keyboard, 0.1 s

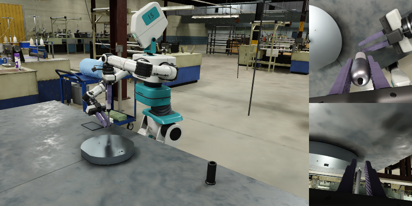R -286 572 1510, 61 55 -57, 68 0 73, 22. L -275 407 1499, -1 100 -1, -42 0 91, 36. Base. Camera 1409, 1 27 96, 100 -3 0

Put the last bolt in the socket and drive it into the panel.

R> w1 L> r1 x35
